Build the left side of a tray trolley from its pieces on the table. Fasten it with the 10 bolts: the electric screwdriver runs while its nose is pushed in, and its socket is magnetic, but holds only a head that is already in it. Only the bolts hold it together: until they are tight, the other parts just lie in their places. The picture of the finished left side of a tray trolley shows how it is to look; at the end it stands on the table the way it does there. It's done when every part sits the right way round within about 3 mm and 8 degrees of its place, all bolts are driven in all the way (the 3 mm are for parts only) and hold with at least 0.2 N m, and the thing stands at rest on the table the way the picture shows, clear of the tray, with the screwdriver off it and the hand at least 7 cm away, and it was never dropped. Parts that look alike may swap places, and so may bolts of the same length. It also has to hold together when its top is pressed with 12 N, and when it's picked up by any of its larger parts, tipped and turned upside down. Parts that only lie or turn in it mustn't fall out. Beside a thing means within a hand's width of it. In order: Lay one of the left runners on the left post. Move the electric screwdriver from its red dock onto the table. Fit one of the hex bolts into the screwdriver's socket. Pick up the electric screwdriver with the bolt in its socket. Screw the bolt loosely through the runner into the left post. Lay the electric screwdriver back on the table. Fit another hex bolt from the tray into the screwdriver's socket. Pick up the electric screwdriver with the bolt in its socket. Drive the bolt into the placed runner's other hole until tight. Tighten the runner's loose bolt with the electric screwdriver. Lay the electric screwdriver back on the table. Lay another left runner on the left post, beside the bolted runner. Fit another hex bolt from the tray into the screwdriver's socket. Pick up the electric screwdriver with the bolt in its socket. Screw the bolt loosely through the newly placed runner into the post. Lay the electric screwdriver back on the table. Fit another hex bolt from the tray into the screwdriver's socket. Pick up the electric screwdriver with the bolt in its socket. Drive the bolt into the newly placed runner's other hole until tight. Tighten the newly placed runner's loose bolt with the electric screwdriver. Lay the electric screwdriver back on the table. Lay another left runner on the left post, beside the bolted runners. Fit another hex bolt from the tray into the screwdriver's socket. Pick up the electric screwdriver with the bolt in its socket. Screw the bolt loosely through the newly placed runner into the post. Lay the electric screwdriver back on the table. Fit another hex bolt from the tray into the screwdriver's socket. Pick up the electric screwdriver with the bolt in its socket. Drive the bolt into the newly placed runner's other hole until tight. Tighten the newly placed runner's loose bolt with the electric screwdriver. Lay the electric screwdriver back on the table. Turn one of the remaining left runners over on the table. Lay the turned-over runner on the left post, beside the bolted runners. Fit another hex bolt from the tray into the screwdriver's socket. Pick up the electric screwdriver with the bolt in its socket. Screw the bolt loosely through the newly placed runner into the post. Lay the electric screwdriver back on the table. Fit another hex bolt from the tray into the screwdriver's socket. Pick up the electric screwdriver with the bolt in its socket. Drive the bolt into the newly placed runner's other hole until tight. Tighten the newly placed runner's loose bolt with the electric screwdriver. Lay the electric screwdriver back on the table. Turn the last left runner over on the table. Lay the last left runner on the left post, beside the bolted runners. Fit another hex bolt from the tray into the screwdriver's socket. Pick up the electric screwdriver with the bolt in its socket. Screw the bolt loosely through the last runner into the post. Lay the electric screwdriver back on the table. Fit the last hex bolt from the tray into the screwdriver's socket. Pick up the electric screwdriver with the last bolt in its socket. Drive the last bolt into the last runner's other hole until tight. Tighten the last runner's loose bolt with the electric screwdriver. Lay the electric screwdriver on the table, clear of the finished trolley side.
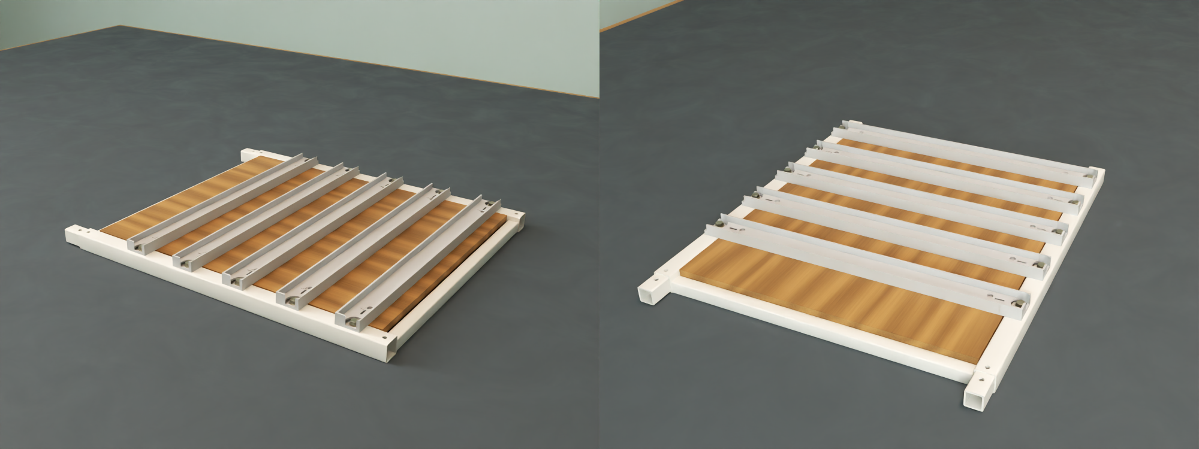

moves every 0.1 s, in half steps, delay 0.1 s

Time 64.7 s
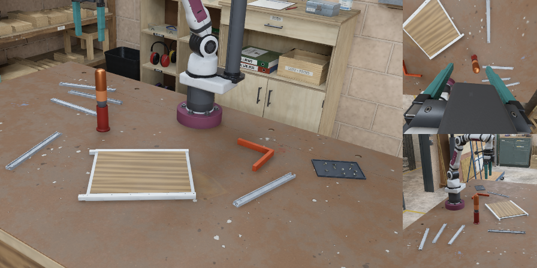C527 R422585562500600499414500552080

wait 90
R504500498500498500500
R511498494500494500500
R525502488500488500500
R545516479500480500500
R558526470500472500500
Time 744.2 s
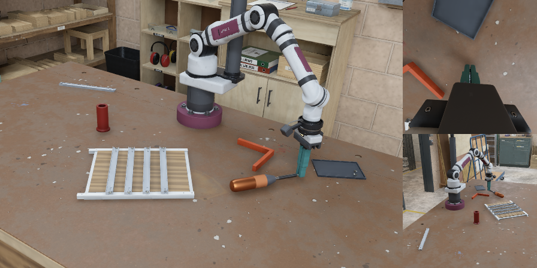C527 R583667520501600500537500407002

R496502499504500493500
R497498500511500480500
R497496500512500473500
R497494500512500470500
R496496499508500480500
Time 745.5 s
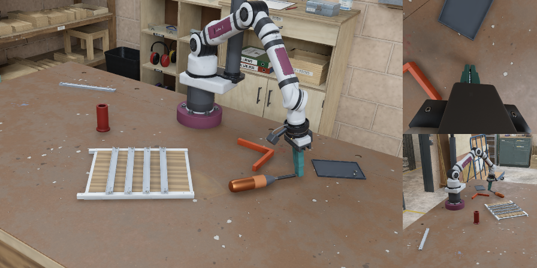C527 R583667520523597509537500407002

R501500496501502501500
R501500493
R503500491500502500500
R503500491499504499500
R503500491
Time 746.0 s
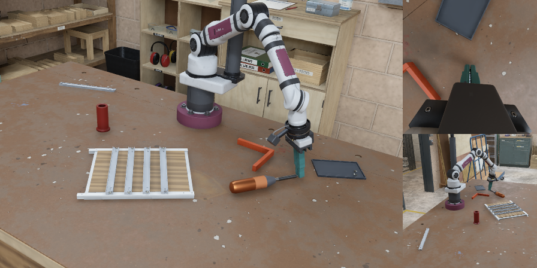C527 R583667518523597509535500406002

R503500491500504500500
R503500491
R500500492500502500500
R500500492499504501500
R503500491
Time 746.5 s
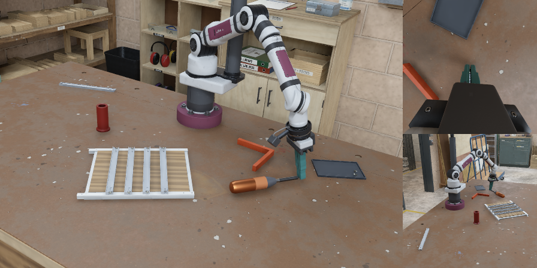C527 R583667516523597508532501405002

R503500491500502500500
R503500491500502497500
R501500490499504499500
R500500492
R501500493500502500500
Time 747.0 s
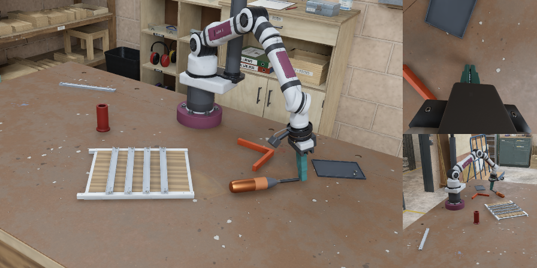C527 R584666514523597508530500405001

R501500493500504500500
R503500491
R501500493499502501500
hold
hold
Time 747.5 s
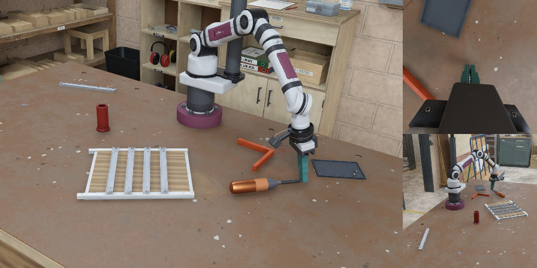C527 R584667512523597507528500404002

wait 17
R499500499500500500515
R497500497500500500509
hold
hold
hold
hold
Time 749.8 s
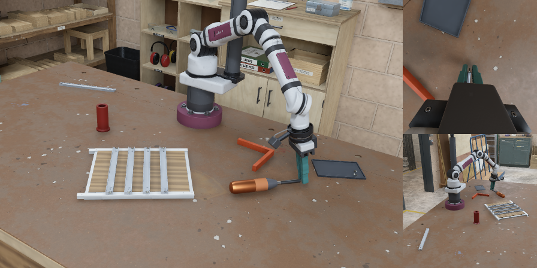C527 R584667512523597507528500404011

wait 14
R501500501
R507498504
R514494505500502500540
R513474504506514497540
R501454501513528495540
R486452501520542494538
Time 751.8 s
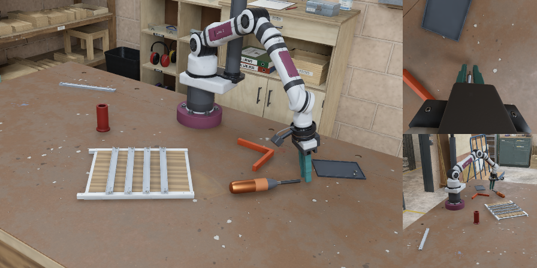C527 R586663513525597508521503402029

R476460502524554492500
R469472507527558492500
R465484511530556495500
R462490514531556496500
R462494517531556496500
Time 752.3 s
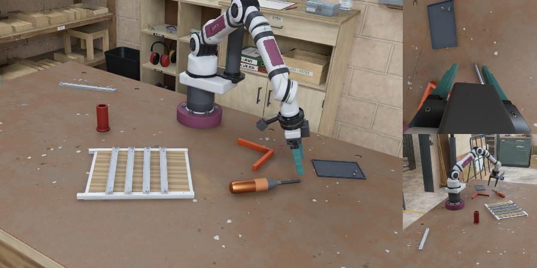C527 R579654514537592514472526407060

R464498518532556495500
R465500520534556496500
R467498518535554497500
R468498517538552497500
R469498515538550497500
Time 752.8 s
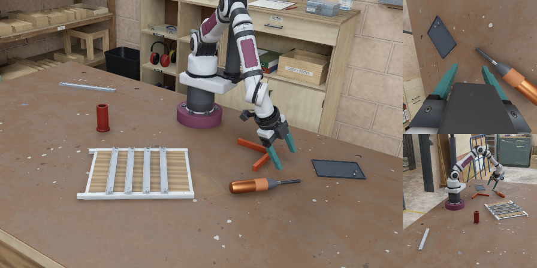C527 R569653519550585519434551445060

R468498514540550499500
R469498507540550499500
R472498501542550498500
R476498491542548498500
R478498482544546500500
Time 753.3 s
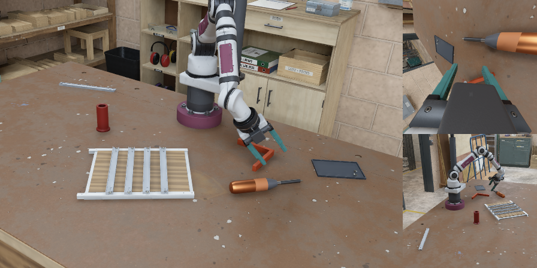C527 R561653521562575523422563503060

R482498475545546498500
R483496468545546498500
R486496465545544498500
R487496464547542500500
R489498462548540498500
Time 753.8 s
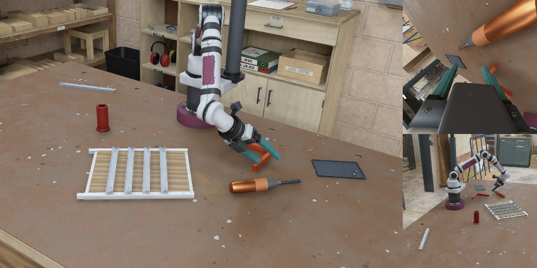C527 R556652513573564525436550559060

R486498459548540498500
R483500462548538498500
R479506467550536500500
R479516475545532498500
R481524485537526499500
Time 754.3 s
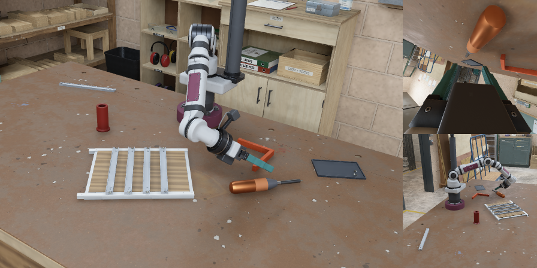C527 R552653503582552525463514592060

R488526492523518499500
R496522496510508498500
R499512499
hold
hold
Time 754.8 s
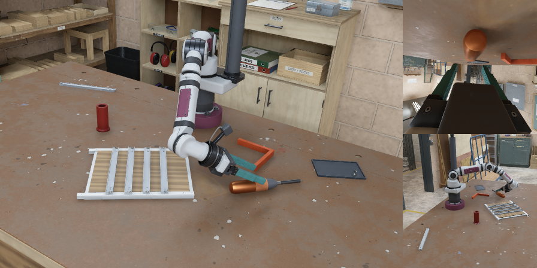C527 R549658502585547524473500596060

hold
hold
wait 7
R500502500
R499512501500502500500
R500524503500502500490
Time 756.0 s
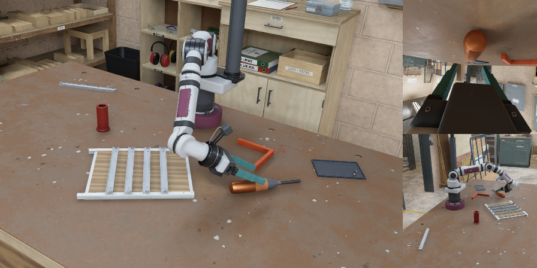C527 R549659502585547524473500596060

R500534503
R501536501
R500532500
R500526500
R500516500
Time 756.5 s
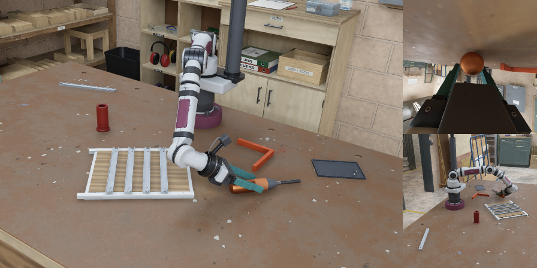C527 R549667502585547524473500596050

R499508499
hold
hold
R500500500500502500460
R500500500500502500460
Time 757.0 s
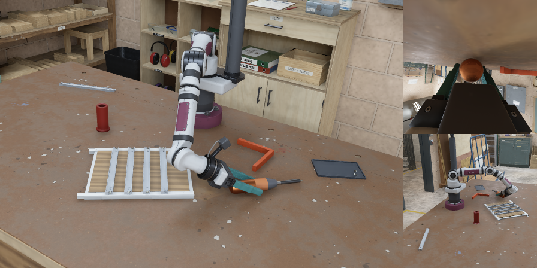C527 R549668502585547523474500597050

R500500500500500500460
hold
R501500501501500501463
hold
hold
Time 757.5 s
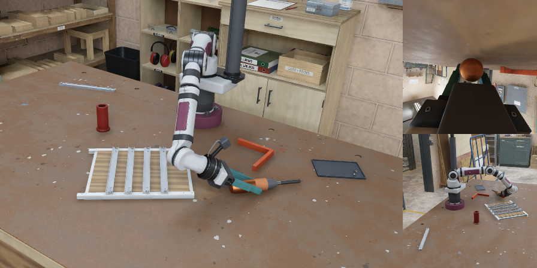C527 R549668502585547523474500597037

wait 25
R500498500
R500490500
R500478500497498500500
R500456497494498500500
R497436494489498500500
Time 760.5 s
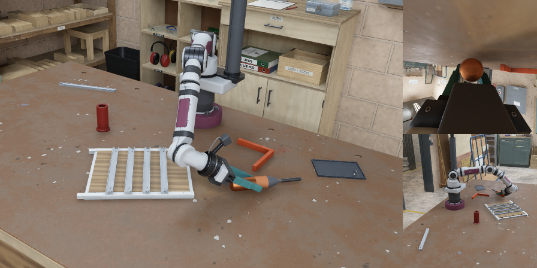C527 R549664502585549522474502596037

R488422489477498504500
R478416477465494506500
R469432454456492509500
R465454435452490510500
R465474421451488514500
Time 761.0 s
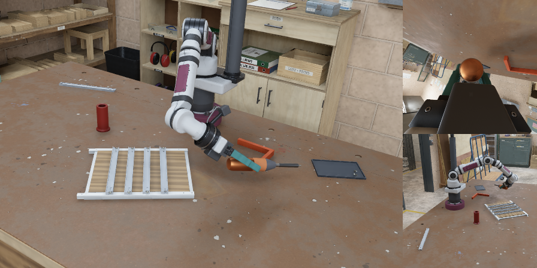C527 R543646493580560509467531589037

R464486415451488517500
R464490415451488517500
R463492416453488519500
R459492421455486521500
R455488425456484524500
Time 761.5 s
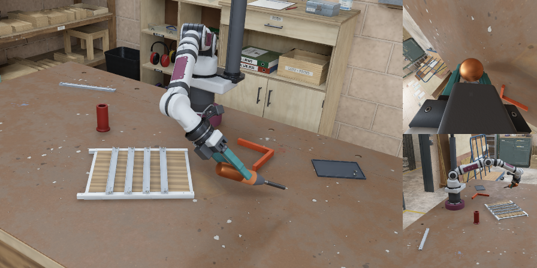C527 R533643471567573490448556565037

R444484434456482527500
R434482447457480531500
R432482470461480530500
R435480491467480529500
R442482512473482526500
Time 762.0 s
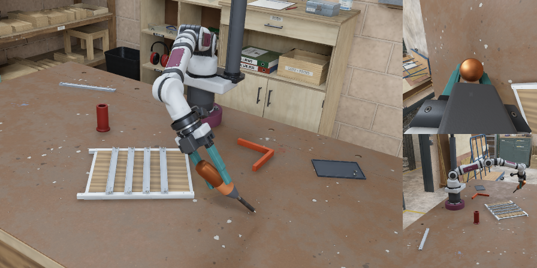C527 R517639460549582472424556532037

R449482526478484526500
R453482536481484526500
R456480541483482528500
R456480547483482528500
R455478554484482529500
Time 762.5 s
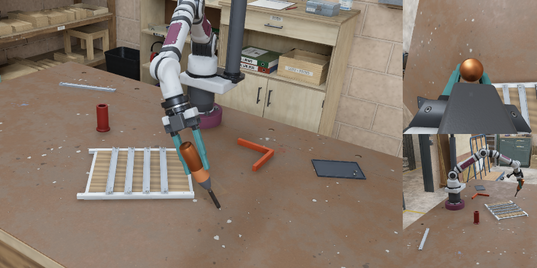C527 R504635469533586461408539509037

R454476558487482532500
R451472558488480533500
R450470554490480531500
R451472547491482530500
R457482531492486526500
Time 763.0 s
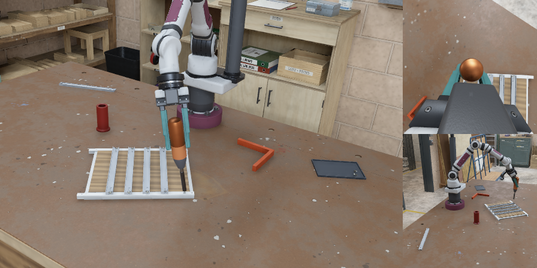C527 R491628484514588454401510489037

R468494514495490520500
R480504504499494510500
R492508500500498503500
hold
R500500500
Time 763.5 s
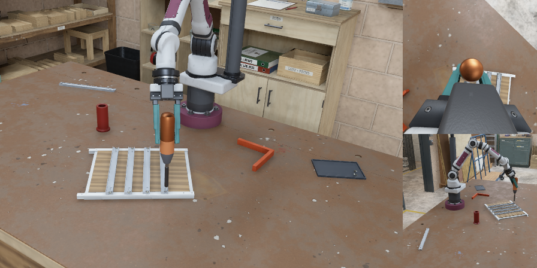C527 R486629486508588453401501484037

hold
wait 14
R500500503
R499504504
R496506504
R496504504
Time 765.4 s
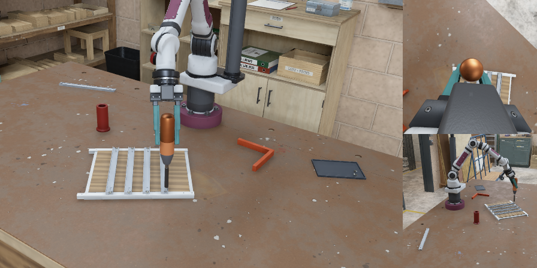C527 R486630486508588453401501485037

R497502503
R500504500
hold
R501502501
hold
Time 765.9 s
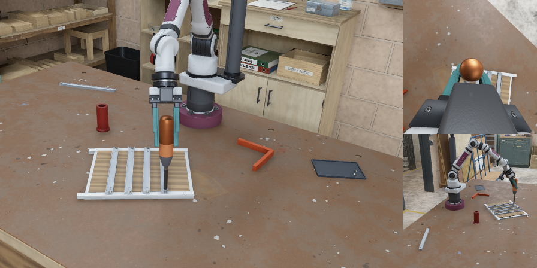C527 R486631487508588453401501485037

R500500500
R500500500
R500502500
hold
R499500501
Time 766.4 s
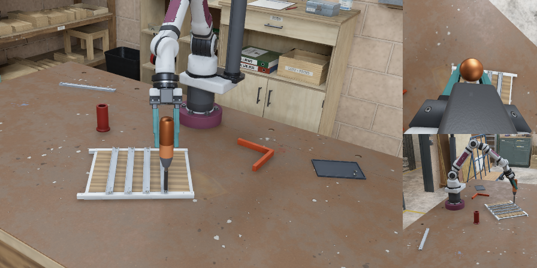C527 R486632487508588453401501485037

hold
hold
hold
hold
hold
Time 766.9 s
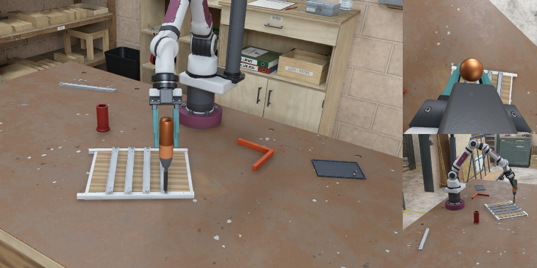C527 R486632487508588453401501485037

hold
R500498500
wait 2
R500502500
hold
R499502501
R499500499
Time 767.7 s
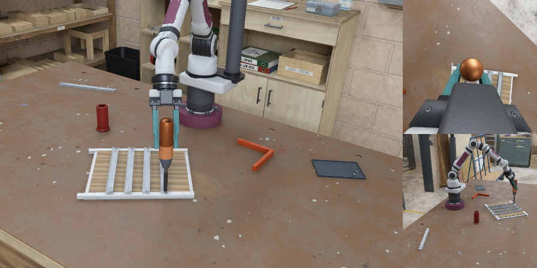C527 R486633487508588453401501485037

hold
R500500497
hold
R503500497
R504500498
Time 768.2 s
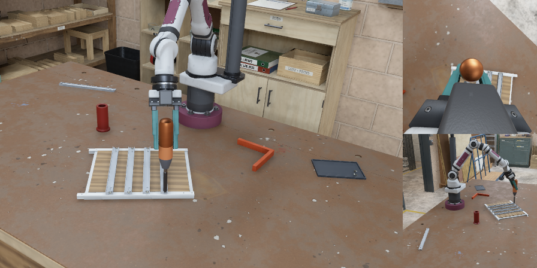C527 R486633486508588453401501485037

R504500501
R502500504
R502500504
R500500503
R499500504
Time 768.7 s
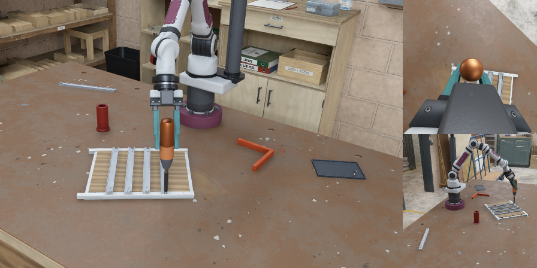C527 R486633487508588453401501485037

R497500503
R497500500
R496500499
R496500499
R497500497
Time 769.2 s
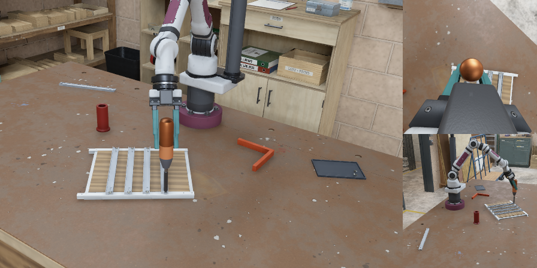C527 R486633487508588453401501485037

hold
hold
hold
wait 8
R503500500
hold
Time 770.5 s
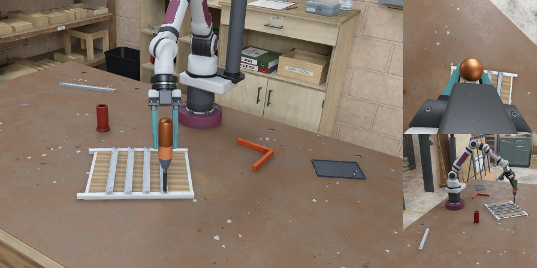C527 R485633487508588453401501485037

R506500500
R506500500
R504500501
hold
R503500500
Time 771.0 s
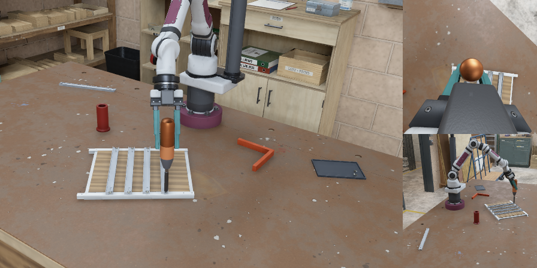C527 R486633487508588453401501485037

hold
hold
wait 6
R499500501
R496500502
R497502500
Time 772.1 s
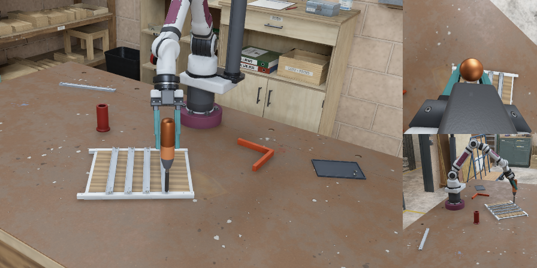C527 R486633487508588453401501485037

hold
R500502497
R501502496
R498502496
R496500496
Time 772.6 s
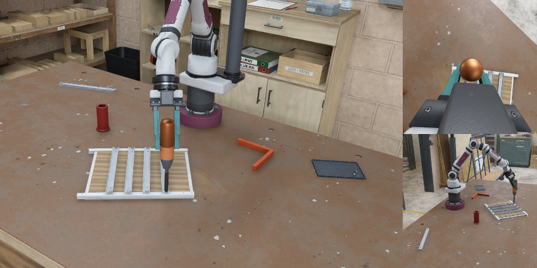C527 R486633486508588453401501485037

R494500497
R496502502
R497502503
R499502504
R500502506
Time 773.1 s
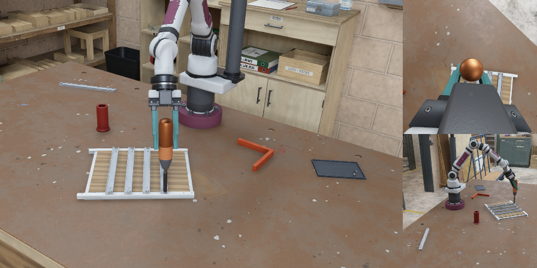C527 R485633487508588452401501485037

R502502504
R503502503
R504502501
R506502500
R506502497
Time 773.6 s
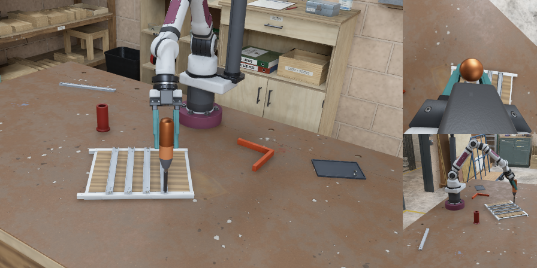C527 R486633487508588453401500485037

R501502496
R498502496
hold
R497500497
R496500499
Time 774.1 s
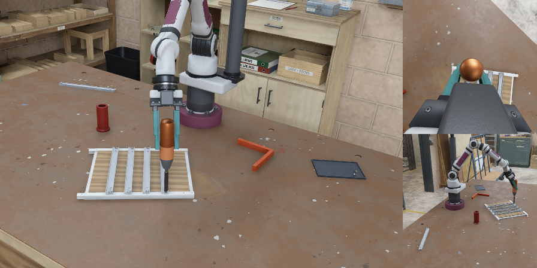C527 R486633487508588453401501485037

R496500499
R494502500
hold
hold
hold
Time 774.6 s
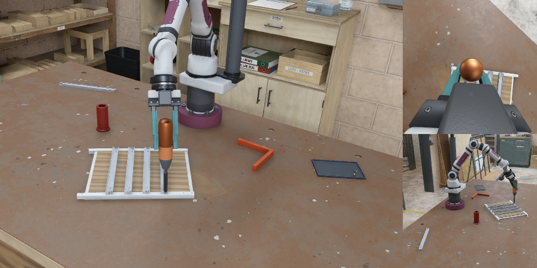C527 R485633487509588453401502485037

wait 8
R500504500
R503506500
hold
R501504501
R500506500
hold
